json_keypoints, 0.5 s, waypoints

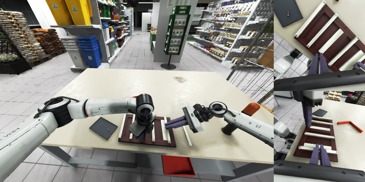R 466 -152 38, 2 75 -66, 100 -2 1, 7. L 389 -6 32, -1 0 -100, 76 -65 0, 6. Base. Head 4 38. Camera 155 6 534, 79 6 -61, 7 -100 0
{"right": {"points": [463.4, -242.5, 117.1, 452.8, -152.0, 37.9, 480.0, -152.7, 38.1]}, "left": {"points": [389.8, -5.8, 152.2, 398.8, -14.7, 32.1, 378.8, 2.2, 32.2]}, "base": [0.0, 0.0, 0.000], "head": [0.071, 0.662]}

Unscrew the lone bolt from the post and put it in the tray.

{"right": {"points": [462.4, -242.5, 111.5, 450.4, -153.0, 31.1, 479.0, -153.7, 31.1]}, "left": {"points": [390.2, -5.6, 152.1, 397.1, -12.4, 32.1, 381.8, 0.5, 32.1]}, "base": [0.0, -0.1, 0.000], "head": [0.069, 0.662]}
